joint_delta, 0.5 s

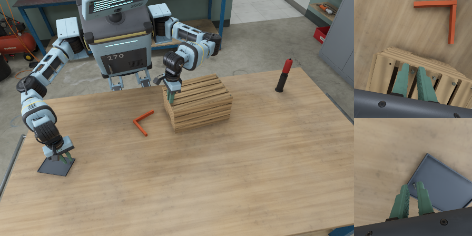R joints 101 44 -72 67 76 -89 5, 616 -378 43, 0 0 -100, 29 -96 0, 15. L joints 115 39 -76 100 92 -94 -24, 524 158 178, 2 -14 -99, -100 -9 0, 16. Torso joints 369. Base. Camera 1342 -27 931, -66 17 -73, 30 95 -4

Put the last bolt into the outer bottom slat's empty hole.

R501506501509502497723494 L548484531476541446504500 T499 B500500500
